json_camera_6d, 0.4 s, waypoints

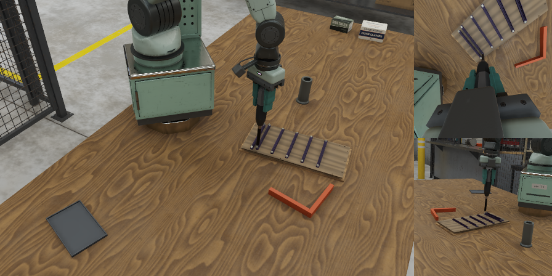R 158 -97 1085, 1 77 64, 63 49 -60, 30. Camera 809, 1 -76 -65
{"arm": {"position": [0.158, -0.097, 1.085], "rotation": [0.778, -0.409, 0.476, 0.628, 0.494, -0.602], "gripper": 0.030}}

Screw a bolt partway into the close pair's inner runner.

{"arm": {"position": [0.158, -0.110, 1.100], "rotation": [0.675, -0.414, 0.611, 0.736, 0.321, -0.595], "gripper": 0.000}}
